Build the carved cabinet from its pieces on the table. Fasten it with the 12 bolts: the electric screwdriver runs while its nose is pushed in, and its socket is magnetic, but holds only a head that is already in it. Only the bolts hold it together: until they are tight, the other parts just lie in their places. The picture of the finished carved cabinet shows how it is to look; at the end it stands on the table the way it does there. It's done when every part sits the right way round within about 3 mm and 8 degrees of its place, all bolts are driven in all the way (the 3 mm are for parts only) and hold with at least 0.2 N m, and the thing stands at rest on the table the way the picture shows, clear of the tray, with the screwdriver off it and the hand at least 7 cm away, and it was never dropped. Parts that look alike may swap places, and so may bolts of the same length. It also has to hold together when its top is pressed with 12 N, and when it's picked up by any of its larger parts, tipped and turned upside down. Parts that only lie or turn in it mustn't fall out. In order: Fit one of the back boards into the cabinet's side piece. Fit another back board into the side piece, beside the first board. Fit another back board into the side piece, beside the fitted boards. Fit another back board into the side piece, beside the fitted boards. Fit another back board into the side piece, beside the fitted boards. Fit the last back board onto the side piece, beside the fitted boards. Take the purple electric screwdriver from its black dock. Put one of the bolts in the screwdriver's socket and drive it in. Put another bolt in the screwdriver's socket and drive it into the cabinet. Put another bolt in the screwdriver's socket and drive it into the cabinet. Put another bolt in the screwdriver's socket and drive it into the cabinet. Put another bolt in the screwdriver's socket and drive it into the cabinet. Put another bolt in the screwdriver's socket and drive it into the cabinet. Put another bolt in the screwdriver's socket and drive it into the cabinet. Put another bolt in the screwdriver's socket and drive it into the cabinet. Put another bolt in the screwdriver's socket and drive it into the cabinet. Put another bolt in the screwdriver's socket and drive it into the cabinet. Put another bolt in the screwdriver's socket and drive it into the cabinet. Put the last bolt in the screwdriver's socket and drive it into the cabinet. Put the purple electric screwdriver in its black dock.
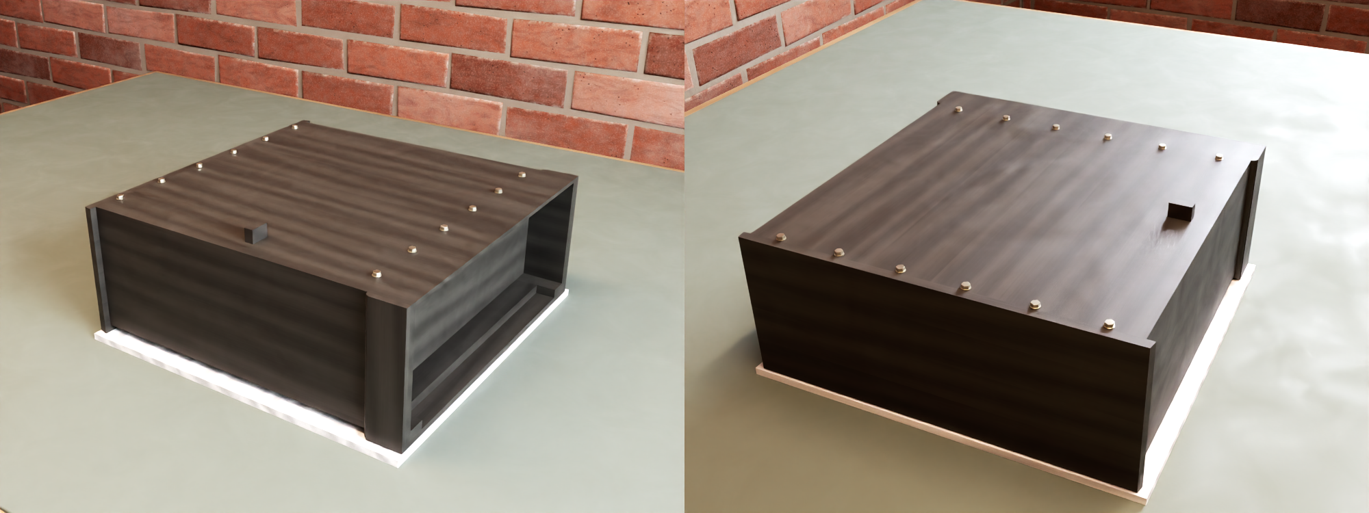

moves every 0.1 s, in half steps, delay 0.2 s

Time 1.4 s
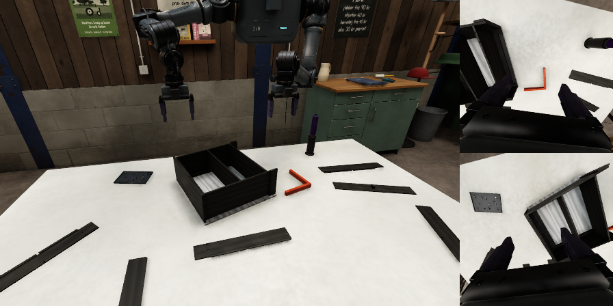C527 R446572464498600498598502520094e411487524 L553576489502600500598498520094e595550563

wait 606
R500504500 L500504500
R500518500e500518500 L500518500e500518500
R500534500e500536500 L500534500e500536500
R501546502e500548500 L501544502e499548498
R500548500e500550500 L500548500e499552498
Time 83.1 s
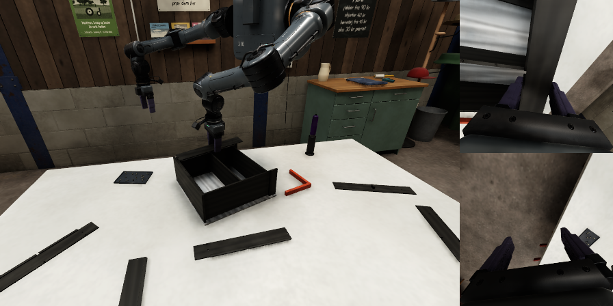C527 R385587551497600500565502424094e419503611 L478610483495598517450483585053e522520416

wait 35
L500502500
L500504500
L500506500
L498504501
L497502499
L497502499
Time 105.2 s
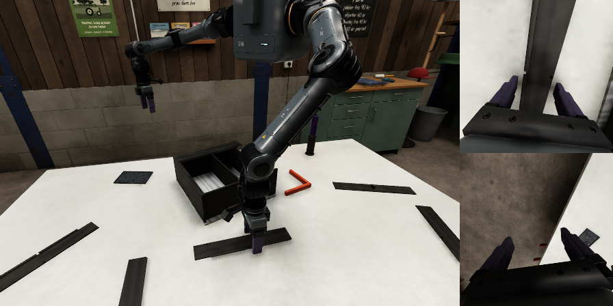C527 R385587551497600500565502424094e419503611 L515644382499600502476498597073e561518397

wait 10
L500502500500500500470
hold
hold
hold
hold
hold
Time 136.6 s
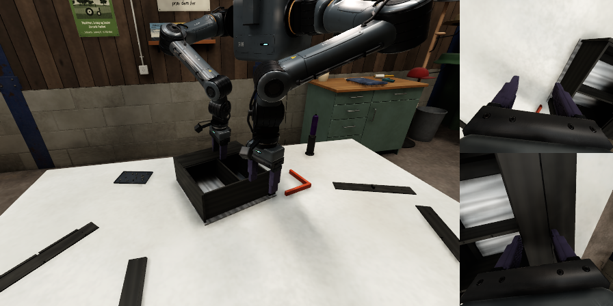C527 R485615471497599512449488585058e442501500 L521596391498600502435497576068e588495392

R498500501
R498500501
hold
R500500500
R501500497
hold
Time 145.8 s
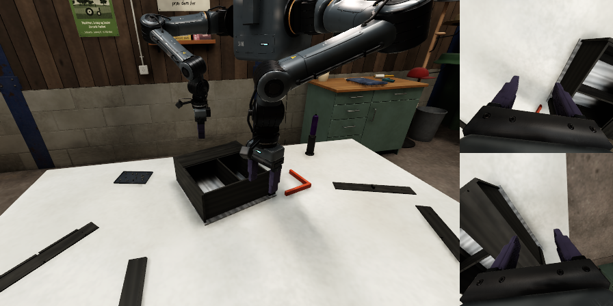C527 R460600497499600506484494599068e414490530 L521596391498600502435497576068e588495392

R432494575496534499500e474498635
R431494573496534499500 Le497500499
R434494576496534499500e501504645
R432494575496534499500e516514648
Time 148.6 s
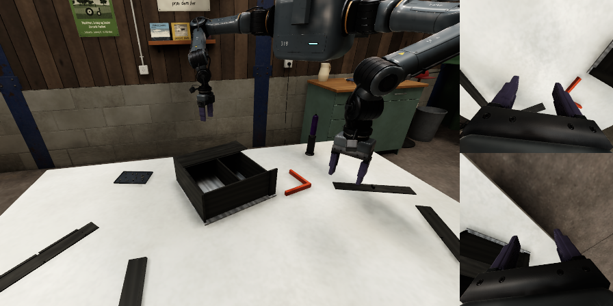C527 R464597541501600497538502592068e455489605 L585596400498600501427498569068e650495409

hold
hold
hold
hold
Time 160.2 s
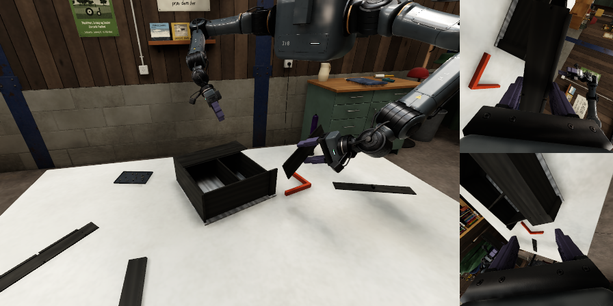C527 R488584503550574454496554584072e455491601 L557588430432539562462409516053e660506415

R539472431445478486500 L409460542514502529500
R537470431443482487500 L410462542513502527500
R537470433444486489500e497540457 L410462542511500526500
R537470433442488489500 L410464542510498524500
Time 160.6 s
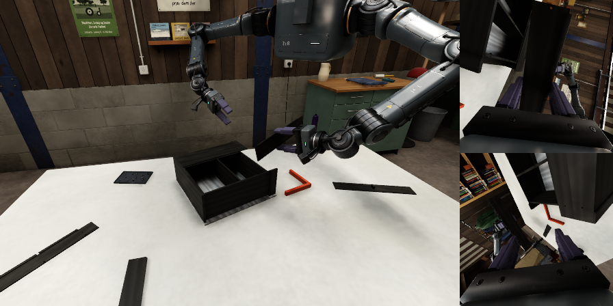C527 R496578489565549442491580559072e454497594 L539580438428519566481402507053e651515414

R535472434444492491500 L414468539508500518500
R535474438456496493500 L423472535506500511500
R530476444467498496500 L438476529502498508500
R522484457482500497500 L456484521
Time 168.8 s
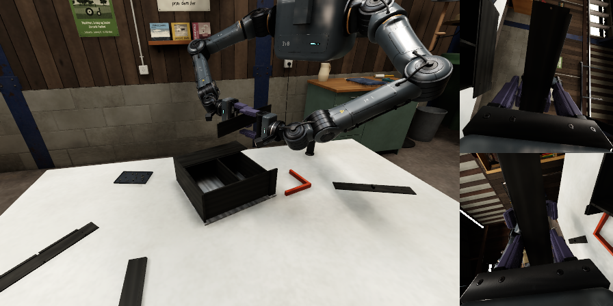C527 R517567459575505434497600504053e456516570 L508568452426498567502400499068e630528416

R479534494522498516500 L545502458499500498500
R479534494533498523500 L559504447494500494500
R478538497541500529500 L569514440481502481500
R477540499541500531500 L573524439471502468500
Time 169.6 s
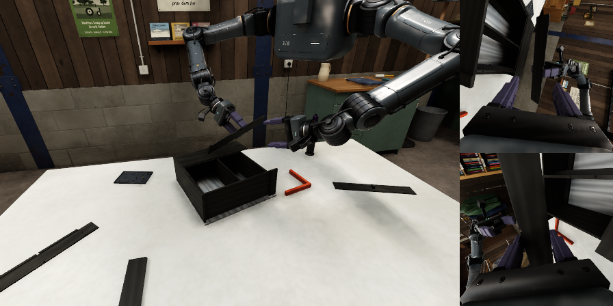C527 R508583458565555448467582546053e453502561 L532574432430534563476406523068e645510411

R473538502541504535500 L581540444459502452500
R473536502541506535500 L583538444457500453500
R473534502541506535500 L582538442458500455500
R472536505539508536500e546472403 L582536442458502455500
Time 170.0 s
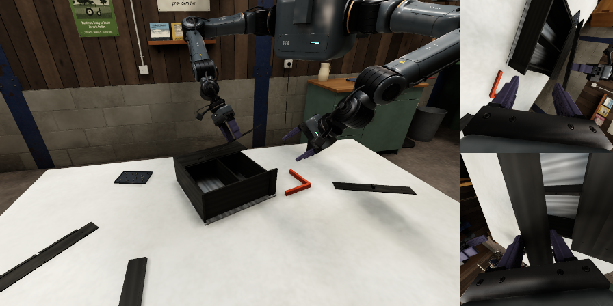C527 R502592458545583469451553570053e455493546 L550582420449573546447431549068e650498409

R472534505540508538500 L582534442457502453500
R472534503538508538500 L580532441458500455500
R478538505534506535500 L577530446464500461500
R481536506529506531500 L567522453473500469500
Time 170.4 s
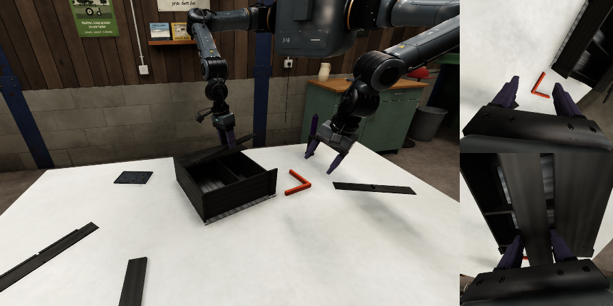C527 R495600459518598495446515583053e465487525 L569590407479596519430471565068e649491408

R488530502518504522500 L551518462483500480500
R494526500508502510500 L534514476491500492500
R499522503503500503500 L518508490
R503516501 L505502496
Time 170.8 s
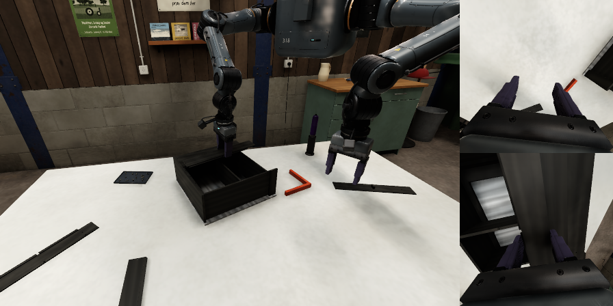C527 R491607460499599512449489585053e479491510 L582595398497600502427497568068e646491407

R500512500
R500510500
R502508499
R502506499
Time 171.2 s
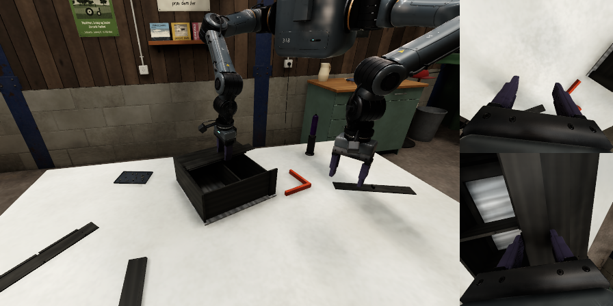C527 R491611460498599513449488585053e481494508 L584596397498600501427497568068e648491408

hold
hold
hold
hold
hold
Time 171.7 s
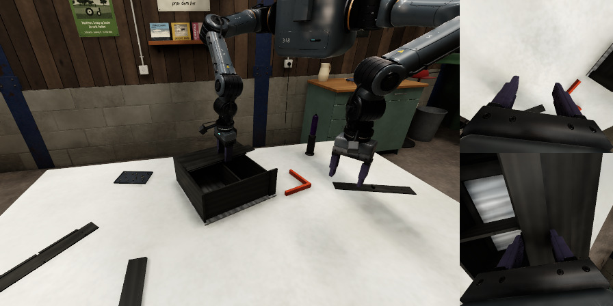C527 R491612460498599513449488585053e481495508 L584596397498600501427497568068e648491408

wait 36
R499502498
R501504497
R502506499501498497500
R500506500
R497504499500500500500
R496500499
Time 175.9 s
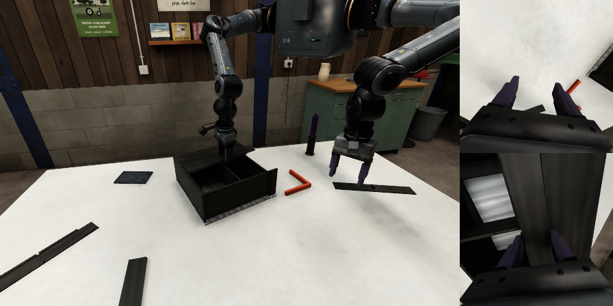C527 R491613460499599513448488585053e482495508 L584596397498600501427497568068e648491408

R496500499
R495500497
R497502497
R495502497499500503500
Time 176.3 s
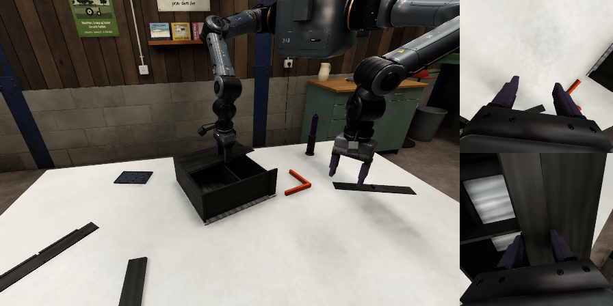C527 R490613460499599513449488585053e482496508 L583596397498600501427497568068e648491408

R495502497
R495504497499500503500
R495504497497500503500
R495504497
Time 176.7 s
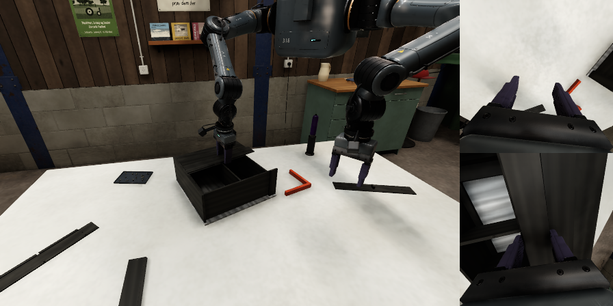C527 R490614460498599513449488585053e482496507 L584596397498600501427497568068e648491408

R497502497499500503500
R497502499
R497500499499500503500
hold
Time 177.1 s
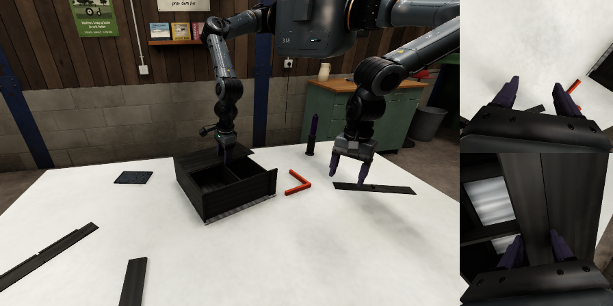C527 R490615459496599511449488585053e482497508 L584596397498600501427497568068e648491408

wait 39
R499500498
R499500498499500503514
R499500498499500503505
L500500500
R500500500500500500500
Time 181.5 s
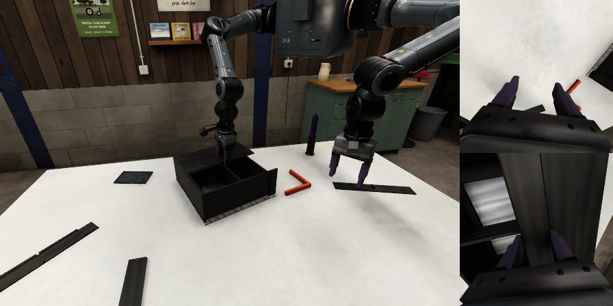C527 R490615459495599511449488585053e482497508 L584596397498600501427497568068e648491408

hold
hold
R499500503
hold
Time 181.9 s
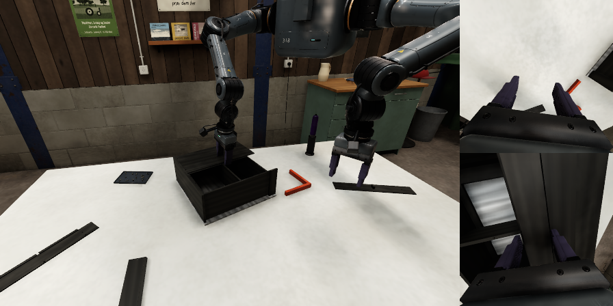C527 R490615459495599511449488585058e482497508 L584596397498600501427497568068e648491408

R499500503
R499500504
hold
R499500503
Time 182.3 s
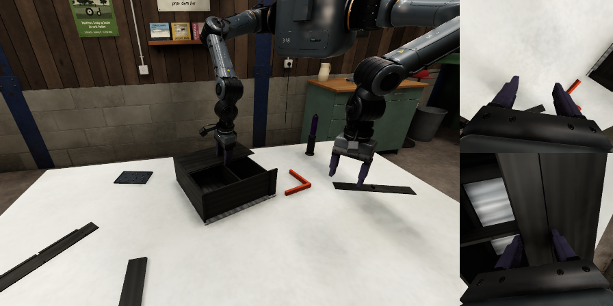C527 R490615460495599511449488585058e482497508 L584596397498600501427497568068e648491408

hold
hold
hold
R501500497
hold
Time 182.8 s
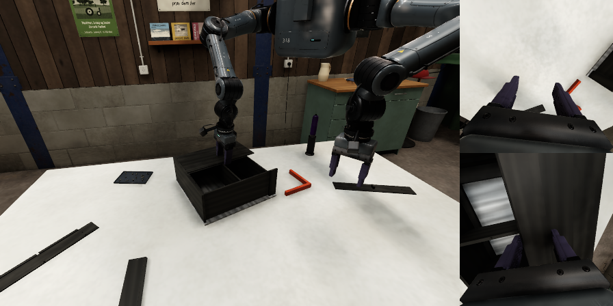C527 R490615460495599511449488585058e482497508 L584596397498600501427497568068e648491408

R501500497
hold
hold
hold
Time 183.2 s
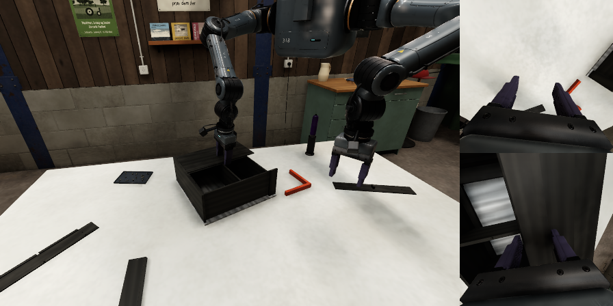C527 R490615460495599511449488585058e482497508 L584596397498600501427497568068e648491408

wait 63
R500500500500500500510
R500488500
R500468500
R499450498492500496500
R503438495484500490500
R503438495484500488500
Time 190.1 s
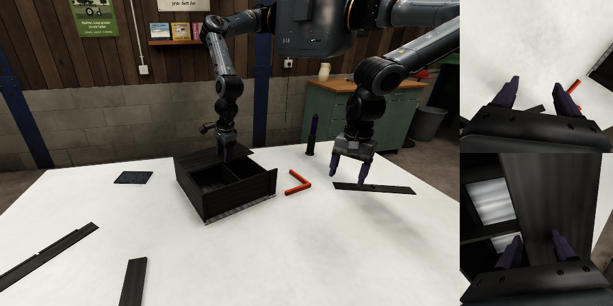C527 R490613460495599511449488585058e481494508 L584596397498600501427497568068e648491408

R503450497489500491500
R501470497494500496500
hold
R500498500499500498500
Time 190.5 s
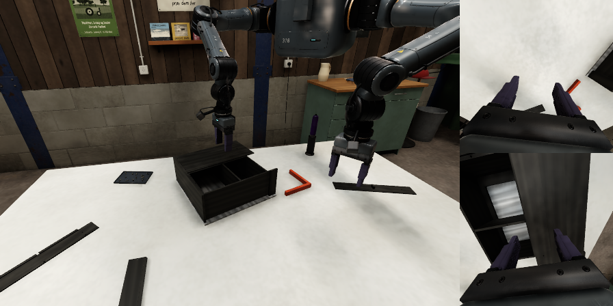C527 R490598459502600500449501586068e471485517 L583596397498600501427497568068e648491408

hold
hold
B500499501
B501496505
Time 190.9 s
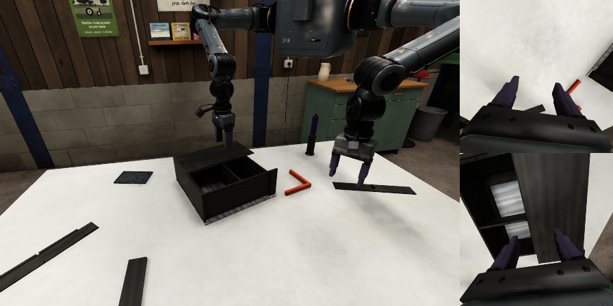C527 R491597459503600499449503586068e470485518 L584596397498600501427497568068e648491408

B501491511
B502485518
B503479525
B503475531
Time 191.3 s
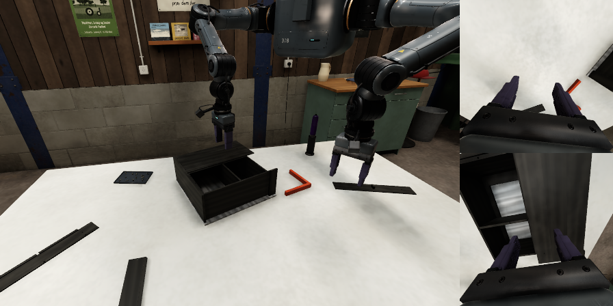C527 R490597458503600499447503585068e469485517 L584595398498600501425497567068e648491410

B504471536
B505466542
B506461547
B507457552
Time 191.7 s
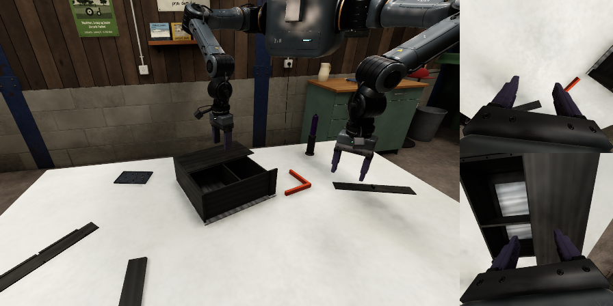C527 R489597456503600499440502580068e462485512 L588596405498600501420497559068e651491422

B507454557
B508450562
B509447566
B510444569
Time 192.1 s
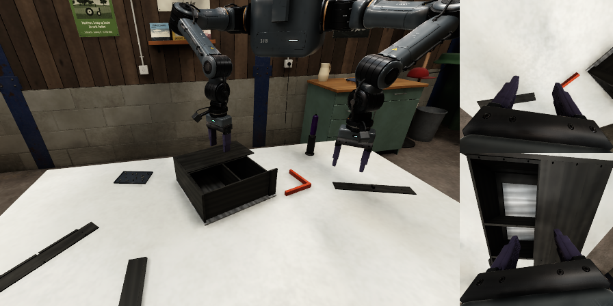C527 R487597451503600500428502569068e452485502 L593596416497600501411497546068e653491444

B510441572
B511438575
B511437578
B512436580
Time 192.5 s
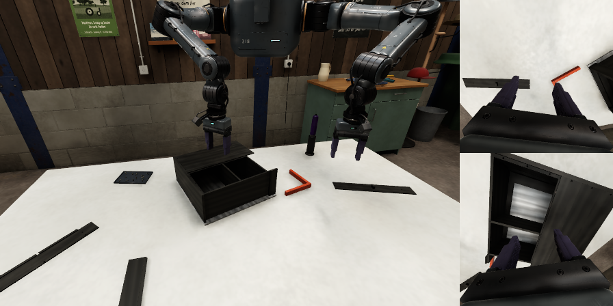C527 R487597444503600501415502552068e441485487 L598596433497600500403497526068e649491473

B512434581
B512433582
B512434582
B513433583
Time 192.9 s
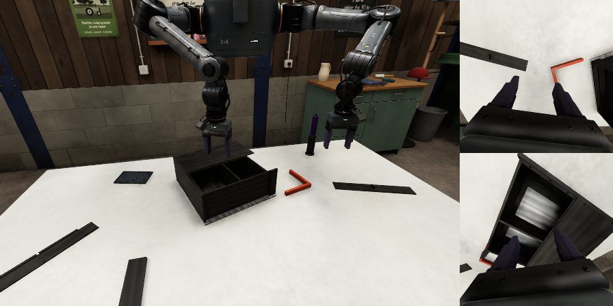C527 R487597437503600501405502532068e432485467 L598596451497600500400497504068e638491504

B512434582
B512435581
B512436578
B511437577
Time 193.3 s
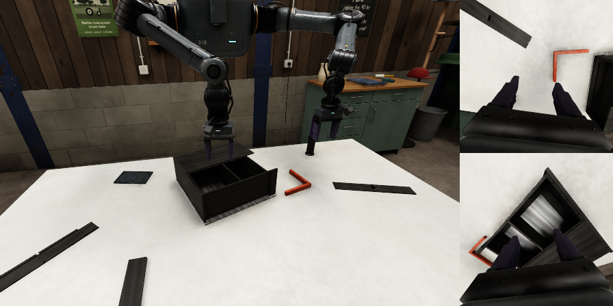C527 R490597429502600502400502504068e429485444 L592596473498600499403497475068e618491533

B511440575
B510442572
B509445568
B509448564
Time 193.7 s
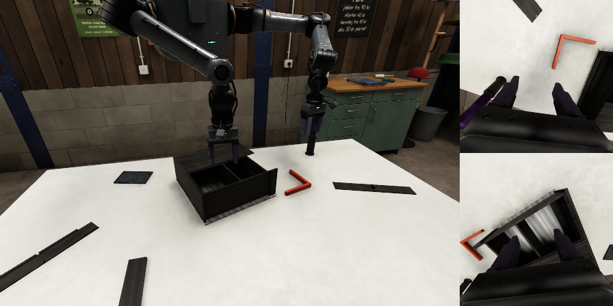C527 R494597422502600503402502480068e432485422 L583596490498600498412497453068e594491554

B508451561
B507454556
B506458551
B506463546
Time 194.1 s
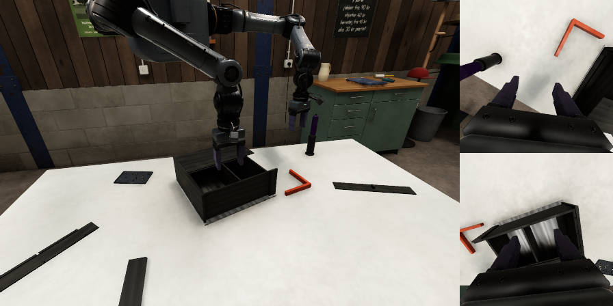C527 R499597418501600503408502460068e438485406 L572596502498600498423497436068e570491567

B505467540
B504472534
B503477529
B502482523
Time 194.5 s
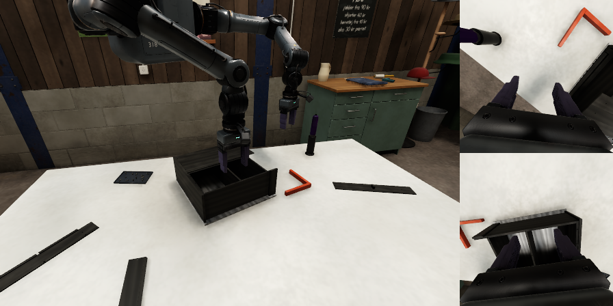C527 R503597415501600503415502448068e444485394 L563596509499600498433497425068e551491573

B502486516
B501492510
hold
hold
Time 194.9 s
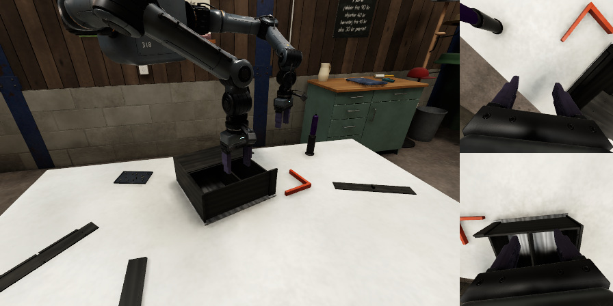C527 R505597414501600503419502441068e448485389 L558596513499600498439497421068e542491576

hold
hold
hold
hold
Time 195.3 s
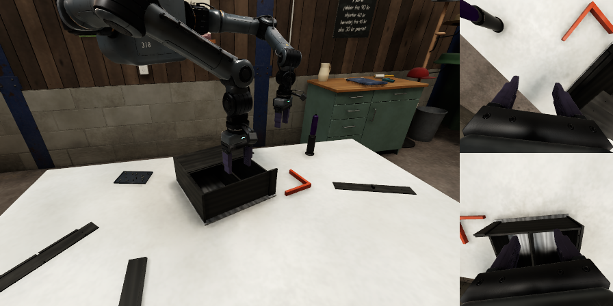C527 R505597415501600503419503441068e448485389 L558596513499600498440497420068e541491576

hold
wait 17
R499500498500500500504
R487506487
R474514473
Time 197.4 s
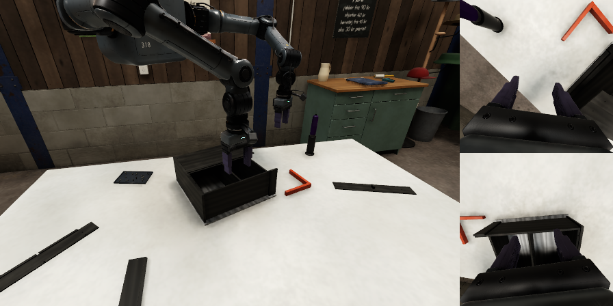C527 R505597414501600503419502441068e448485388 L557596513499600498440497420068e541491576

R461522456500504500500
R450526443500506500500
R442530432500508500500
R437534428500512500500
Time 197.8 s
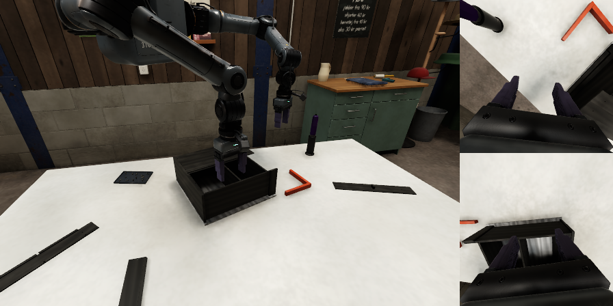C527 R499601407501600503418502442072e444486384 L557596513499600498440497420068e541491576

R437536428500512500500e432530459
R437538428500512500500e424542461
R434538427500514500500
R434534427500512500500
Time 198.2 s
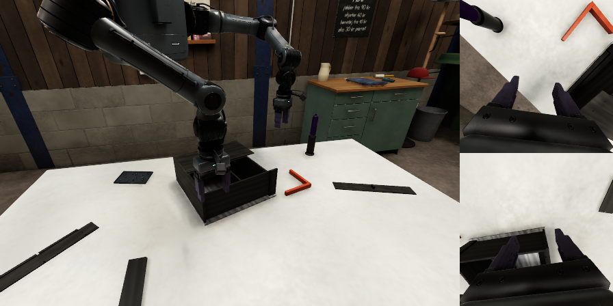C527 R485608391501600503414502449072e430490375 L557596513499600498440497420068e541491576

R436534426500512500500
R439536427500514500500e443522485
R437536428500514500500e439528488
R436534426500512500500
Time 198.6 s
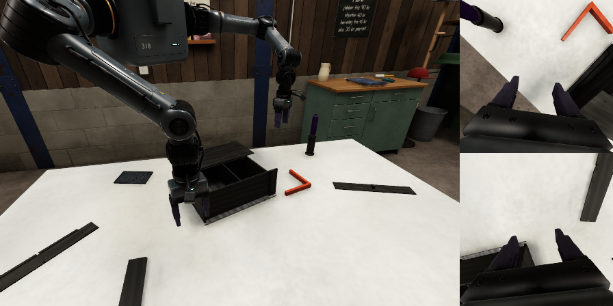C527 R470616374501600503409502458072e416495369 L557596513499600498440497420068e541491576

R436534426500512500500
R439534427500512500500
R437536428498512501500
R437538428498512501500
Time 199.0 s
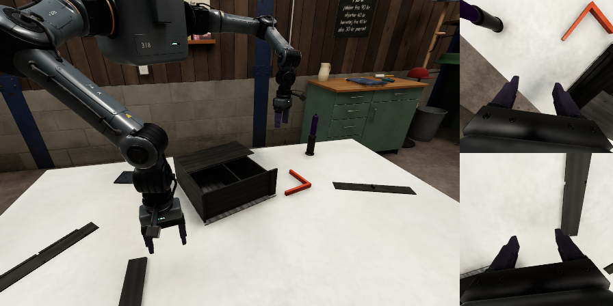C527 R456624357501600503405502468072e404501367 L557596513499600498440497420068e541491576

R438546432500512500500
R444550436499510498500
R457546453499506498500
R474540473
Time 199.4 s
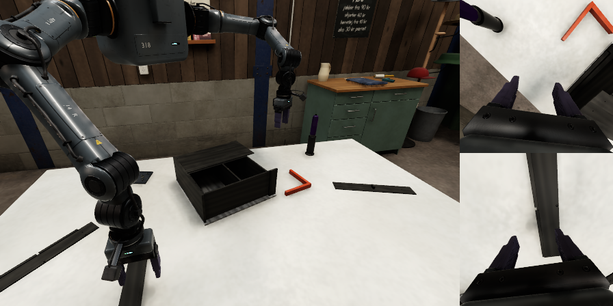C527 R442634341501600503403502476072e399506367 L557596513499600498440497420068e541491576

R489532487498502501500
R496524495
R500518500
R500514500
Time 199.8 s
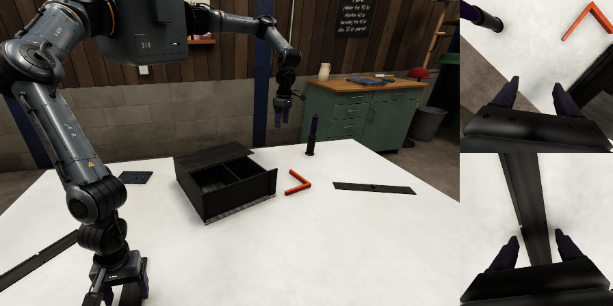C527 R437642336502600502402502479072e401513370 L557596513499600498440497420068e541491576

R500510500
R500508500
R500506500
R500504500
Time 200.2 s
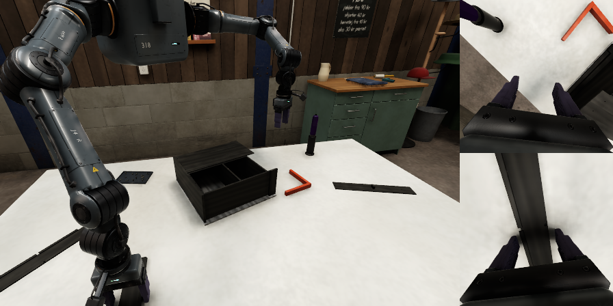C527 R437645336502600502402502479072e402516371 L557596513499600498440497420068e541491576

R500502500
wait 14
R500502500500500500470
hold
hold
hold
hold
